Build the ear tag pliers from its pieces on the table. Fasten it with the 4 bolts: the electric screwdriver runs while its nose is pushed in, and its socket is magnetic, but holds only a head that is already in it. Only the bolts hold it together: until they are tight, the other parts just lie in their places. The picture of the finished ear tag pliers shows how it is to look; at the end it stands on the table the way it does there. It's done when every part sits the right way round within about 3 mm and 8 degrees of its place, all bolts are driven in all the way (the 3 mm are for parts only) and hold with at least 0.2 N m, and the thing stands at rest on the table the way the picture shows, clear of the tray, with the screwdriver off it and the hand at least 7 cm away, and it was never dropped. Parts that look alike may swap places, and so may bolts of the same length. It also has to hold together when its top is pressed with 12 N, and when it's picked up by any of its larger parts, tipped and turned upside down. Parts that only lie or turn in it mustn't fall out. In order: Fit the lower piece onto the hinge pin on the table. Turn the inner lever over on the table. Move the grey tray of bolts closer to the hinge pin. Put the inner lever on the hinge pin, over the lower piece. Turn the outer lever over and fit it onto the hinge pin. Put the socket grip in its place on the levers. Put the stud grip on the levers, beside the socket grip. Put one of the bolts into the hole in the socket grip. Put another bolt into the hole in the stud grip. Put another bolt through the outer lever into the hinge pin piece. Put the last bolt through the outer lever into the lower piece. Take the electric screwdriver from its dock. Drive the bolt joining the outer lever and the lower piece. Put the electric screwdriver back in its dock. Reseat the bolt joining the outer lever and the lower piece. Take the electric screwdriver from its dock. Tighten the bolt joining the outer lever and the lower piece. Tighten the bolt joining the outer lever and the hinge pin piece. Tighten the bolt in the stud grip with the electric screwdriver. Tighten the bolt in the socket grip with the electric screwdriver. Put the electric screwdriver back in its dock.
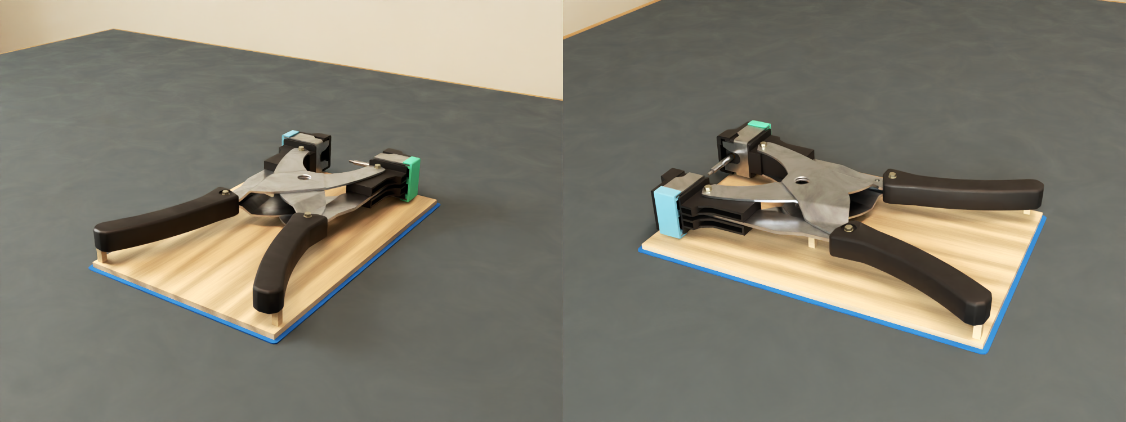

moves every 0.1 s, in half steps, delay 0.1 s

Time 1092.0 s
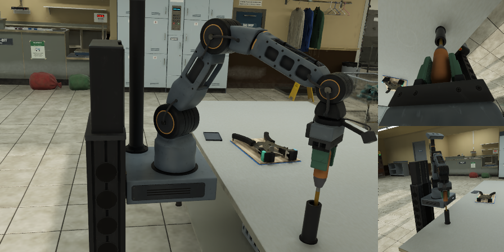C517 R590590466500600500437500422034e528515517

R498546502
R498534500
R498524500
R498514500
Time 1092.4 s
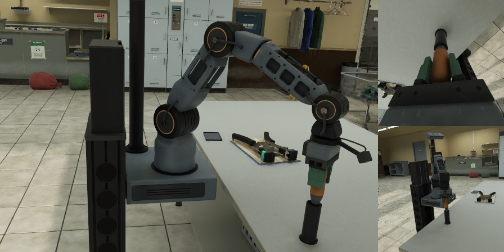C517 R590600466500600500437500422034e530516515

R500508498
hold
hold
hold
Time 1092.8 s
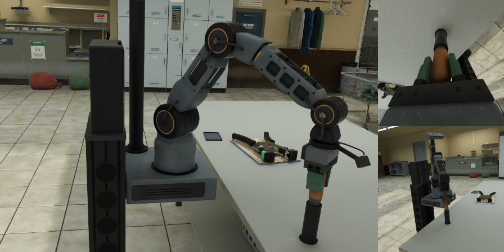C517 R590603467500600501437500422034e531517514

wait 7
R501502496498500500518
hold
hold
hold
hold
hold
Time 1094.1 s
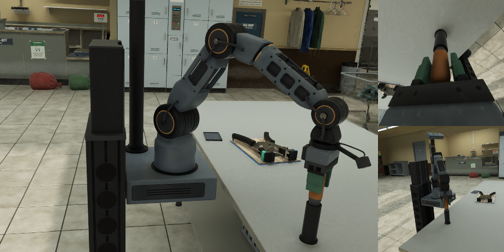C517 R590603466500600500437500422046e531517514

R500498502
R500486502
R500470502
R500450502
